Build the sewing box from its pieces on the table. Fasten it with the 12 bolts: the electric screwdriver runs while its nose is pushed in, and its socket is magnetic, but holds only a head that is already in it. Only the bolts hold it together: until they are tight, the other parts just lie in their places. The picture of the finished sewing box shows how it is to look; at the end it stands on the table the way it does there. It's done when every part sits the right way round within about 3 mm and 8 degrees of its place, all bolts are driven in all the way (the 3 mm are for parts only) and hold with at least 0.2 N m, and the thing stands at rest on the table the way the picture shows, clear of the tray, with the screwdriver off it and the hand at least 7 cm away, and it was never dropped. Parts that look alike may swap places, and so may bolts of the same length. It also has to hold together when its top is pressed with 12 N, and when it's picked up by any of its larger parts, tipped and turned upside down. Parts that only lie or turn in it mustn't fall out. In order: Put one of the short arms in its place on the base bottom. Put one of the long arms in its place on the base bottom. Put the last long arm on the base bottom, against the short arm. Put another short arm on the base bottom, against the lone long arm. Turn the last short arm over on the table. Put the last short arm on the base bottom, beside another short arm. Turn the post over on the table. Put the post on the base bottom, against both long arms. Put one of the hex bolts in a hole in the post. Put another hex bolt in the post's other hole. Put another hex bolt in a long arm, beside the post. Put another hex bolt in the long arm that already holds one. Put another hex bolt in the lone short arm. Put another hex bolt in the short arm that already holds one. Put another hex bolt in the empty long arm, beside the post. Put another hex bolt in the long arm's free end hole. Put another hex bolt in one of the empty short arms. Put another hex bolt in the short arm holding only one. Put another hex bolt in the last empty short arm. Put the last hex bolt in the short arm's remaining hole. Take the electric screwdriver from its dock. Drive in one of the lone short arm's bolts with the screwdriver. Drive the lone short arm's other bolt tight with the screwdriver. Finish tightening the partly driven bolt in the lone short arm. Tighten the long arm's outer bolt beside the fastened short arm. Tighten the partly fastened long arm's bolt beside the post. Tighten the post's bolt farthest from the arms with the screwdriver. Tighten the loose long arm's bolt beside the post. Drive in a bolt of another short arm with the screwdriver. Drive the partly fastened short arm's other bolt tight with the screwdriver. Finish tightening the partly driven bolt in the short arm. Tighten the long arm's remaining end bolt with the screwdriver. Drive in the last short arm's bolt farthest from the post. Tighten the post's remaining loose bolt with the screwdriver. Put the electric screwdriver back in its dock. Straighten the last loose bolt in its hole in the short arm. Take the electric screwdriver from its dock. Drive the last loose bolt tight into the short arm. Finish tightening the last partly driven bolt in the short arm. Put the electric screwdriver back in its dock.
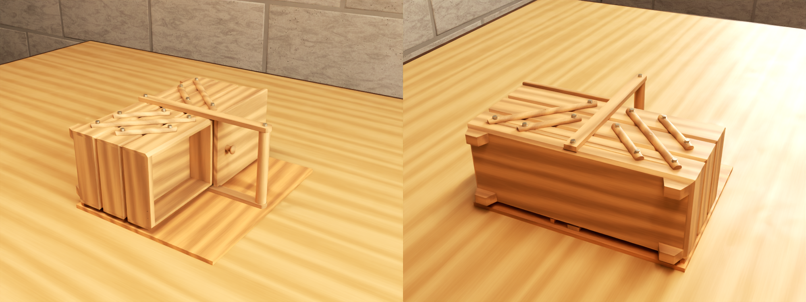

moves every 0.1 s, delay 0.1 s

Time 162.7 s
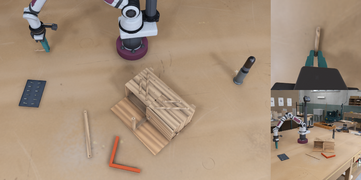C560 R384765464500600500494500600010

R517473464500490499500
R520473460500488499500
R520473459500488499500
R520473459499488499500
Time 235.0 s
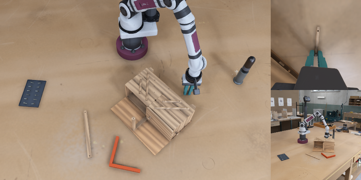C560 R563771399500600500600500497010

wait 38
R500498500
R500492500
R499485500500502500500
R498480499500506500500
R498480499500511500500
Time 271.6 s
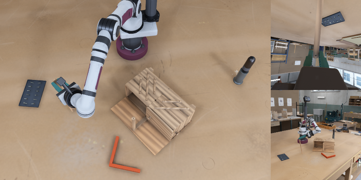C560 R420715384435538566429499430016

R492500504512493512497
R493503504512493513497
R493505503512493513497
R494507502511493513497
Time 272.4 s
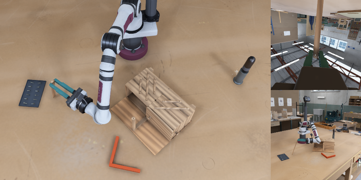C560 R418721385417488555445500417016

R534518478497499495500
R533516479493500489500
R527515482490500485500
R522514484489500484500
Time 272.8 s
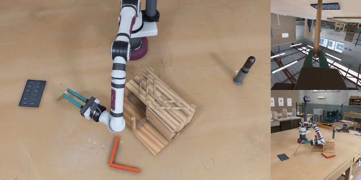C560 R430727377416499554446500416016

R519514486489500484500
R518514488489500483500
R517514489489500483500
R515514490489500484500
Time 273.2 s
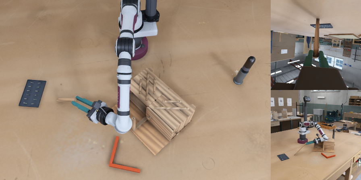C560 R439734371420531552446500416016

R515515490489500484500
R513516491489500483500
R512517492489500483500
R512516492489500483500
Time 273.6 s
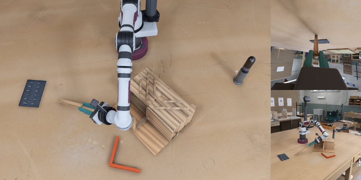C560 R445741367431556545446500416016

R511516492490500483500
R510516493490500484500
R510517494489500484500
R509518495489500483500
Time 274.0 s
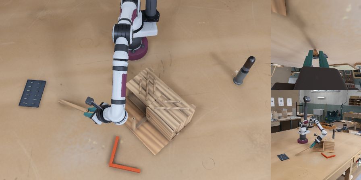C560 R450749364446577534446500416016

R507518495489500483500
R506519495489500484500
R506519496489500484500
R506519497490500483500
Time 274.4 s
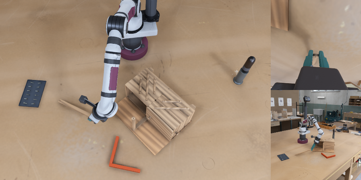C560 R453756362464591523446500416016

R505518497490500484500
R504519498489500484500
R503519499490499484500
R501516499491499487500
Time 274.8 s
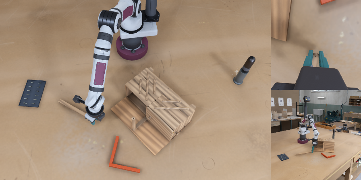C560 R455765361490599506446500416016

R500514499493500490500
R501512500
R501511501499500498500
hold
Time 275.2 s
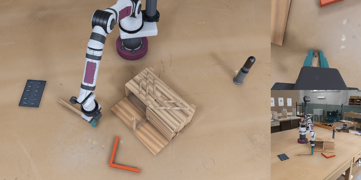C560 R455770361499600500446500416016

R500502500
hold
R500500500500500500515
R500500500500500500510
hold
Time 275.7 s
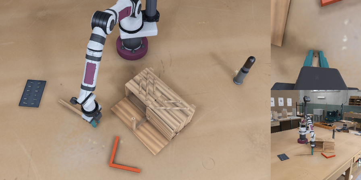C560 R455771361500600500445500416023

hold
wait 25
R500498500
R500492500
R497487501500500500506
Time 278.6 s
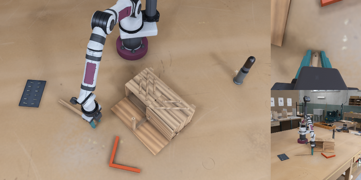C560 R455771361500600500446500416026

R491485506
R482487512
R472492519
R465495523
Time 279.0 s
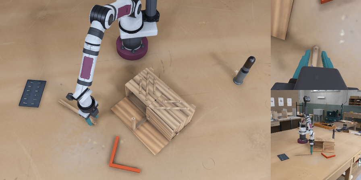C560 R450765364500600500446500416032

R462497525
R463498524
R468501522
R476507517
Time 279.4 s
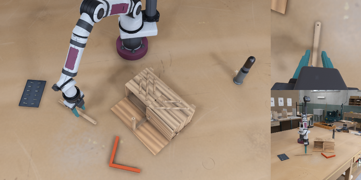C560 R434763374500600499446500416032

R487513509
R495513503
R498507501
hold
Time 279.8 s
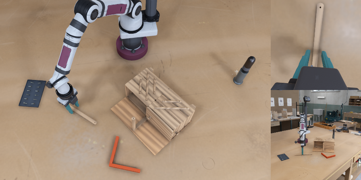C560 R429768378500600500446500416032

R500500500
hold
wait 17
R500501500500500500492
R500504500
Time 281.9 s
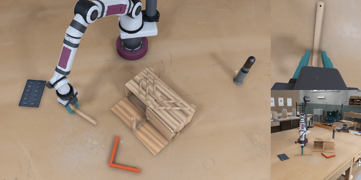C560 R429768378500600500446500416032

R500507500
R500507499
R501505499
hold
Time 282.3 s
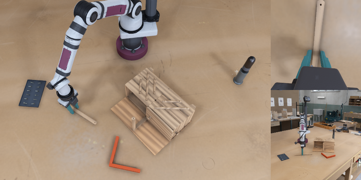C560 R429771378500600500446500416024

R500501500
R500500500500500500476
hold
R500500500
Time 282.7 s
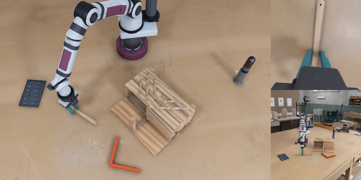C560 R429771378500600500446500416022

hold
hold
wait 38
R500498500
R500493500
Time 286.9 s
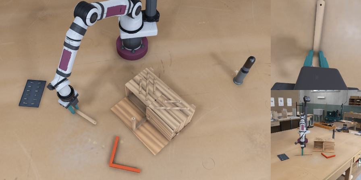C560 R429771378500600500446500416015

R501485500500501500500
R505477500500505500500
R511472499500509500500
R517471498501513499500
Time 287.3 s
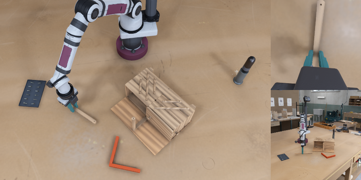C560 R431763378499600499441499419015

R521470497501517499500
R522470497500519499500
R522471497500518499500
R522472497500518499500
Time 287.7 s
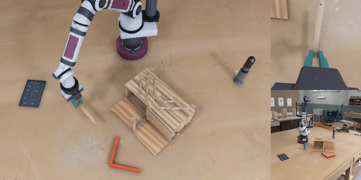C560 R438752377499600499425499434015

R524473497500519499500
R526476497501519499500
R527480496501518499500
R529484497500518499500
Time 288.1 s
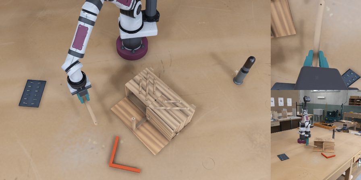C560 R450739375499600500408499460015

R532487498500518499500
R534490498500518499500
R535494498500519499500
R537498498500519499500
